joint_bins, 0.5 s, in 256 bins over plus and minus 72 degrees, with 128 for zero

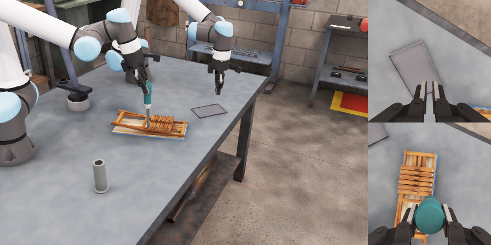R joints 30 -5 120 134 90 5, 417 -58 226, 28 15 -95, 44 -90 -1, 34. L joints 3 15 106 121 90 32, 601 256 131, 0 0 -100, 48 -88 0, 8. Camera 1077 -1069 772, -38 78 -51, 89 45 3

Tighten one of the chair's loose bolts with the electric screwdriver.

128 128 128 128 128 128 0 128 128 128 128 128 128 27
